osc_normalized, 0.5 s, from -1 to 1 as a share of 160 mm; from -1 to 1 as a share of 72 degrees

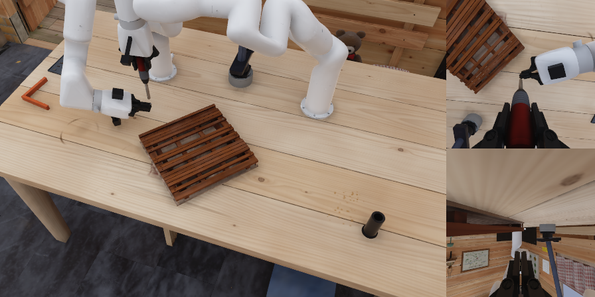R 342 -262 88, -45 82 -36, -88 -48 0, 2. L 329 -242 284, 1 0 -100, 12 -99 0, 32. Camera 1209 348 1122, -59 -21 -78, -32 95 -1

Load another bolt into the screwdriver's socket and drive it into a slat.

[0.000, 0.000, 0.000, 0.000, 0.000, 0.000, 1.00, 0.016, 0.009, -0.113, 0.005, 0.009, -0.001, 1.00]
